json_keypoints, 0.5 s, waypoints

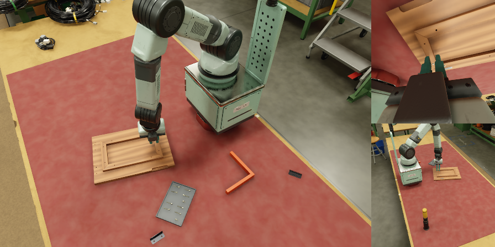R 325 12 825, -8 -21 -97, 93 -37 0, 14. Camera 551 655 1690, -33 -57 -76, -86 51 -1
{"arm": {"points": [334.9, 37.8, 941.6, 309.0, 18.7, 824.7, 340.6, 6.1, 824.7]}}

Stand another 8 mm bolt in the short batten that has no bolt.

{"arm": {"points": [394.6, 107.4, 937.0, 333.2, 90.8, 833.8, 350.7, 61.6, 833.7]}}
